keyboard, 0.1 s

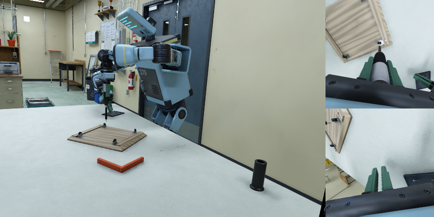R -333 356 1568, 42 77 -47, -57 63 53, 10. L -302 210 1308, 1 100 0, -55 0 84, 31. Base. Camera 419, 1 20 98, 100 -6 0

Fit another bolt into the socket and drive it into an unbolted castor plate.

R> d1 f1 w9 i6 e6 L> x31
